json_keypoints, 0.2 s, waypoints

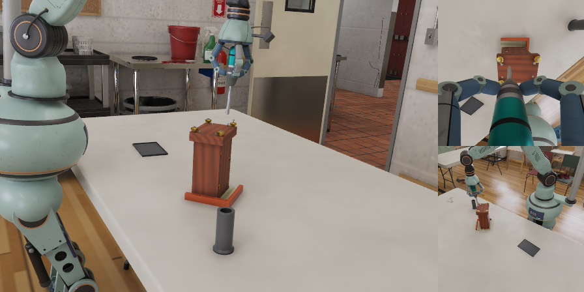R 423 -349 338, -6 -1 -100, -98 -18 6, 29, tips 0 -24 133, 20 10 132, -18 9 131. Base. Camera -193 -1315 494, 50 82 -29, 86 -51 6
{"arm": {"points": [430.2, -347.9, 457.9, 446.8, -344.6, 336.6, 399.0, -353.4, 339.6], "thumb": [0.0, -24.4, 132.8], "index": [19.7, 9.7, 131.8], "middle": [-18.4, 9.3, 130.9]}, "base": [0.0, 0.0, 0.000]}

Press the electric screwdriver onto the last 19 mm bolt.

{"arm": {"points": [430.7, -347.9, 458.4, 439.9, -346.0, 337.6, 407.0, -352.0, 339.6], "thumb": [0.0, -17.4, 129.4], "index": [5.3, 5.5, 124.1], "middle": [-3.1, 3.9, 121.2]}, "base": [-0.7, -0.5, 0.000]}
